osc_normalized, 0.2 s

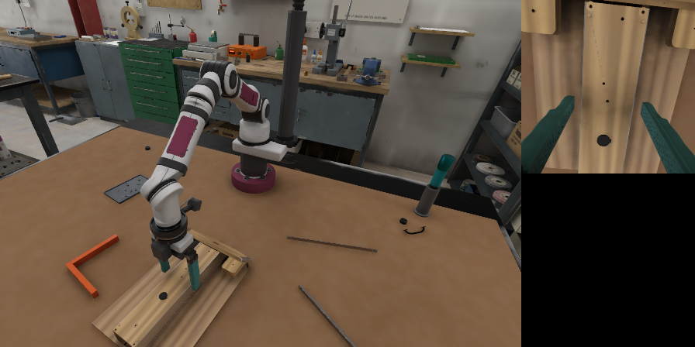R 500 39 62, 0 0 -100, 11 99 0, 80. Camera 785 337 599, -78 -30 -55, -39 92 4

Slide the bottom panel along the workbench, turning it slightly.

[-0.001, -0.009, -0.082, 0.000, 0.000, 0.000, -1.00]
